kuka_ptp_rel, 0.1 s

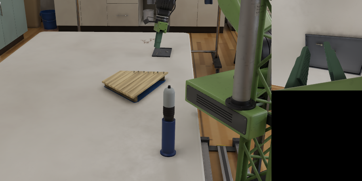R joints 8 49 104 24 35 82, 836 -53 798, -6 24 -97, 93 -34 -15, 30. Torso joints 619. Base. Camera -818 944 1381, 81 -43 -39, -47 -88 -2

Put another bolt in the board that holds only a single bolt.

PTP_REL {A1 0.55, A2 0.46, A3 -0.94, A4 1.56, A5 2.89, A6 -4.55}
GRIP(30.4)
